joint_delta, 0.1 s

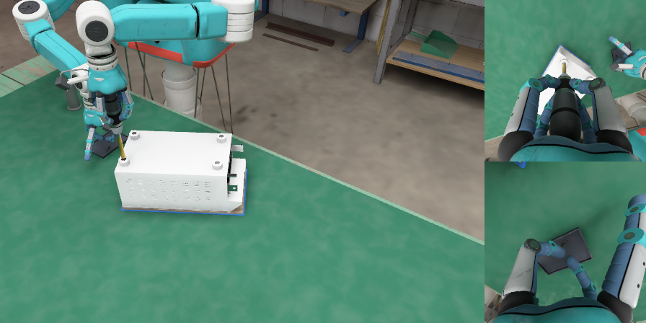R joints 82 10 -82 72 -99 79 -25, 434 43 41, 0 0 -100, 23 -97 0, 6, tips 0 -9 111, 96 0 108, 0 10 111, -95 0 109. L joints 93 52 -72 73 -80 96 -33, 557 242 276, 1 -3 -100, 25 -97 3, 22, tips 0 17 122, 18 0 122, 0 -18 122, -17 0 122. Torso joints 413. Base. Camera 1129 886 848, -66 -36 -66, -48 87 0

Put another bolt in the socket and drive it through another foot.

R500500500501500500500501t500500500i500500500m500500500r499500499 L502499500498501502500485t501474483i463502470m503535474r534502475 B500500500
